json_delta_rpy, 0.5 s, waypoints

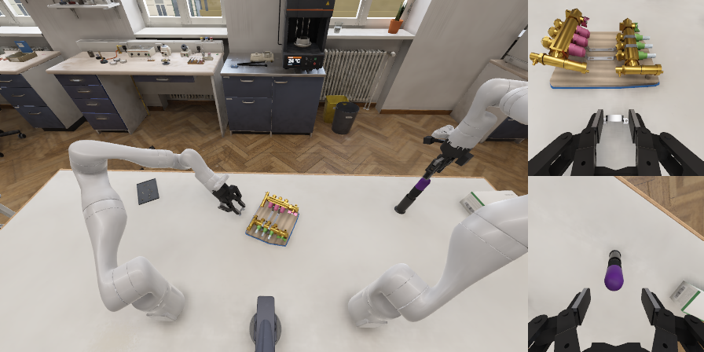R 479 -639 263, 0 0 -100, 50 -86 0, 71. L 448 134 38, -30 -66 -69, -91 42 -1, 36. Camera -81 2 826, 68 2 -73, 3 -100 0

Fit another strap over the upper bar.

{"right": {"position": {"x": 0.4, "y": 0.1, "z": 0.1}}, "left": {"position": {"x": -1.9, "y": -2.2, "z": 2.0}, "rotation": {"roll": 1.5, "pitch": -0.5, "yaw": 0.0}, "grip": 0.27}}
